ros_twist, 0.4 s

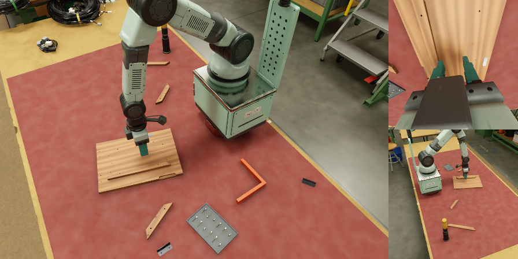R 390 -11 836, 1 0 -100, -17 -99 0, 46. Camera 552 655 1690, -33 -57 -76, -86 51 -1

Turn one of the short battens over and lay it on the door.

twist: {linear: {x: -0.063, y: -0.208, z: -0.005}, angular: {x: 0.00, y: 0.00, z: 0.45}}
gripper: {position: 0.046}
